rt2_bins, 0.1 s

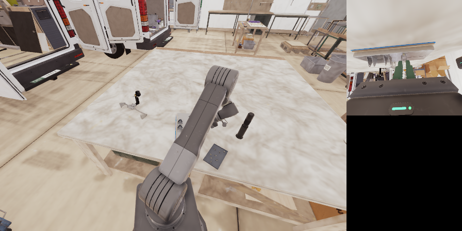R 506 -271 67, 14 78 -61, -98 18 1, 9. Base. Camera -86 -14 736, 73 -10 -68, -13 -99 0

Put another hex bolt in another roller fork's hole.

0 127 129 136 130 130 123 219 128 128 128
